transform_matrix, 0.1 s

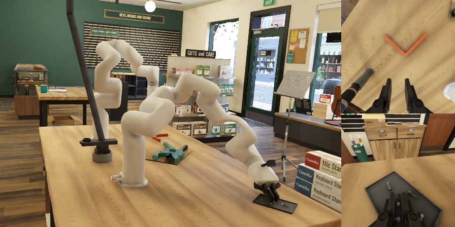R 528 -664 788, -16 -88 -45, -98 18 0, 14. L 431 431 963, 0 0 -100, -69 -72 0, 26. Camera -349 -1552 1293, 42 89 -17, 91 -41 6
right matrix: -0.082 -0.984 -0.159 0.528 -0.444 0.179 -0.878 -0.664 0.892 -0.001 -0.451 0.788; gripper: 0.014
left matrix: 0.721 -0.693 0.005 0.431 -0.693 -0.721 0.000 0.431 0.003 -0.003 -1.000 0.963; gripper: 0.026

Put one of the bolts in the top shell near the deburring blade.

right matrix: -0.081 -0.984 -0.159 0.527 -0.443 0.178 -0.879 -0.663 0.893 -0.001 -0.451 0.785; gripper: 0.007
left matrix: 0.721 -0.693 0.005 0.431 -0.693 -0.721 0.000 0.431 0.004 -0.003 -1.000 0.963
